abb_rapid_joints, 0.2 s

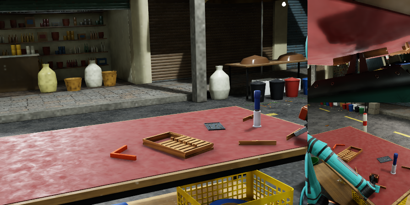R joints 65 -9 139 65 62 -121, 405 -320 24, 78 23 -58, -28 96 0, 7. Base. Camera -666 1140 532, 85 -50 -19, -52 -85 -5
MoveAbsJ [65.5,-8.6,138.9,65.5,62.2,-121.5], vmax, fine, tool0;
g_MoveTo 6.6;
Set_base [0.0,0.0,0.0];

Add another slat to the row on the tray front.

MoveAbsJ [62.0,-9.9,136.2,59.4,64.3,-117.6], vmax, fine, tool0;
g_MoveTo 0.0;
Set_base [0.0,-0.1,0.0];
